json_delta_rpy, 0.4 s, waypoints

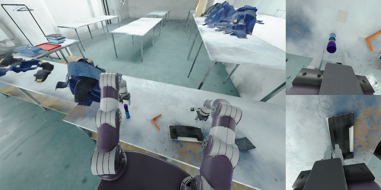R 577 -298 171, 1 0 -100, -97 -22 -1, 13. L 509 350 246, 0 -1 -100, 5 -100 1, 59. Base. Camera 22 26 927, 67 22 -71, 31 -95 0

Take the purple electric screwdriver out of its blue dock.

{"right": {"position": {"x": -0.1, "y": -1.0, "z": -0.3}, "rotation": {"roll": 0.4, "pitch": 0.1, "yaw": 0.3}}, "left": {"position": {"x": 1.8, "y": 6.9, "z": -13.0}, "rotation": {"roll": 0.4, "pitch": -0.4, "yaw": -3.2}, "grip": 0.66}, "base": {"forward": 0.0, "left": 0.8, "turn_left": 0.0}}
